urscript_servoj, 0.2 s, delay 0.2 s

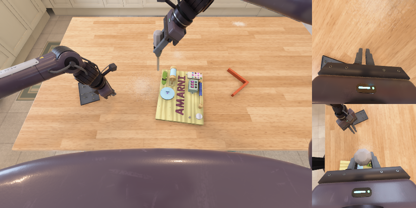R joints 102 29 -99 81 -57 30 63, 569 -3 261, 0 57 -82, 100 0 0, 34. L joints 66 57 -84 102 -61 -17 -109, 499 217 43, 23 -16 -96, -83 -55 -10, 9. Torso joints 705. Base. Head 0 62. Camera 121 1 637, 46 0 -89, 0 -100 0
servoj([1.7842, 0.5129, -1.7268, 1.4204, -1.0035, 0.5298, 1.0937]) # right
rq_move(175) # right
servoj([1.1589, 0.9926, -1.4730, 1.7780, -1.0684, -0.2945, -1.9043]) # left
rq_move(233) # left
set_torso([0.705])
set_base([0.000, 0.000, 0.0000])
set_head([-0.0012, 1.0823])

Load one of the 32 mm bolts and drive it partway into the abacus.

servoj([1.7780, 0.4087, -1.6902, 1.3775, -1.0052, 0.5001, 1.1561]) # right
rq_move(255) # right
servoj([1.2482, 0.9514, -1.5112, 1.4939, -1.2587, -0.1638, -2.1826]) # left
rq_move(232) # left
set_base([0.000, 0.000, 0.0004])
set_head([-0.0005, 1.0795])
